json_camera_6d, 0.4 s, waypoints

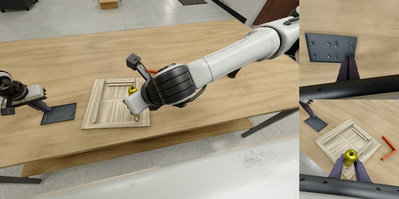R -59 0 460, -40 10 91, 75 -54 39, 32. L -502 50 604, -11 43 89, -91 33 -27, 3. Base. Head -12 55. Camera 540, 0 -57 -82
{"right": {"position": [-0.059, 0.000, 0.460], "rotation": [-0.533, -0.834, -0.142, 0.745, -0.543, 0.388], "gripper": 0.032}, "left": {"position": [-0.502, 0.050, 0.604], "rotation": [0.409, 0.840, -0.355, -0.905, 0.326, -0.273], "gripper": 0.003}, "base": [0.000, 0.000, 0.000], "head": [-0.210, 0.959]}

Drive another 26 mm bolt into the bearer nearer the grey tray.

{"right": {"position": [-0.060, 0.003, 0.459], "rotation": [-0.538, -0.831, -0.142, 0.744, -0.548, 0.383], "gripper": 0.000}, "left": {"position": [-0.502, 0.049, 0.604], "rotation": [0.410, 0.838, -0.361, -0.905, 0.324, -0.276], "gripper": 0.001}, "base": [0.000, 0.000, 0.000], "head": [-0.209, 0.959]}
